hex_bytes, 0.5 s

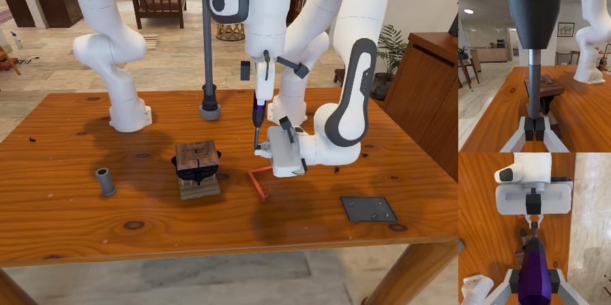R 83 315 622, 0 100 -1, -3 -1 -100, 32. L 92 489 620, -100 0 1, 1 1 100, 3. Camera 669, 1 63 78, 100 -1 0

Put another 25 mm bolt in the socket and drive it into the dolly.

7FF8017B6800800800B507FC801805800800800C7C
